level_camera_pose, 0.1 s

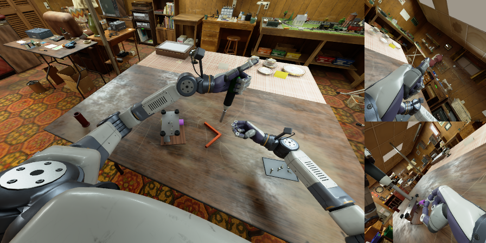R 233 483 360, -99 12 -3, -3 0 100, 0, tips 18 41 105, 19 54 108, 6 45 63, -10 43 57, -22 42 51. L 234 233 343, 80 3 -60, -60 4 -80, 0, tips 65 -95 79, 22 -35 63, 5 -32 65, -11 -31 65, -28 -42 73. Base. Head 22 49. Camera 649, 0 76 65, 100 0 0
R558621340401512497497500600000t500500500i500500500m500500500r500500500l500500500 L558558336580503440440504420000t500500500i500500500m500500500r500500500l500500500 B500500500 E500500

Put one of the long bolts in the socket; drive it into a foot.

R552620343400498500500500600000t502516490i503484489 L559558336580504440440504420000t499499500i500496496m500496494r500497495l500500499 E499500
